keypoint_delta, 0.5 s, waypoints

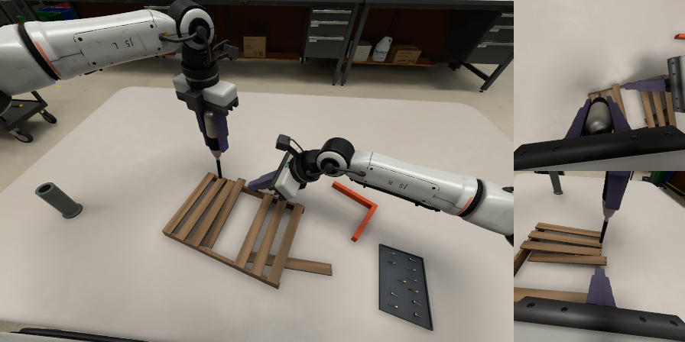R -9 469 367, -62 72 29, 41 -1 91, 0. L -104 350 413, 1 100 4, 87 1 -50, 36. Base. Head 6 48. Camera 510, 0 74 67, 100 0 0

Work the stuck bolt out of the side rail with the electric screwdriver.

R499515499504504497504504497 L499505501471500515533501480 B500500500
